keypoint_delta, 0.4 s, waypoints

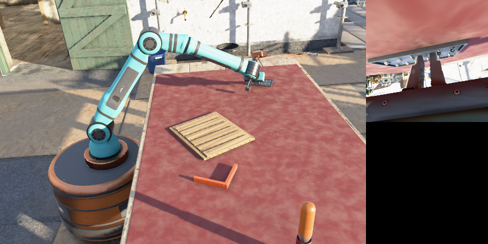R 371 812 1854, 29 63 72, -93 1 36, 11. Base. Camera 832, -4 49 87, 100 8 0

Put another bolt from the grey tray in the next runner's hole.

R500502500490500504511500497 B500500500
